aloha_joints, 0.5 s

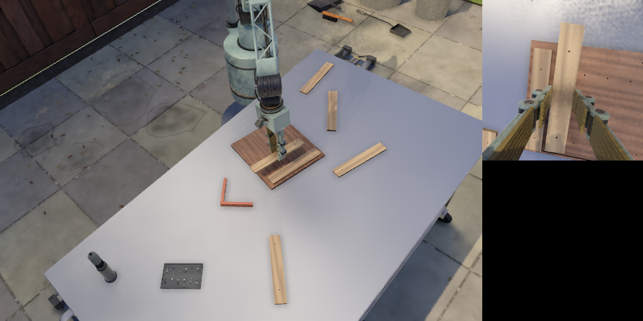R joints 106 37 107 4 30 58, -176 -743 84, 1 -11 -99, -22 97 -11, 41. Torso joints 10. Base. Camera -580 -1758 1404, 15 61 -78, 93 -36 -10
[1.857, 0.639, 1.873, 0.078, 0.532, 1.004, 0.23, 0.010, 0.000, 0.000, 0.000]

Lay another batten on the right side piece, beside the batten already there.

[1.811, 0.655, 1.910, 0.119, 0.479, 1.004, 0.14, 0.010, 0.000, 0.000, 0.000]
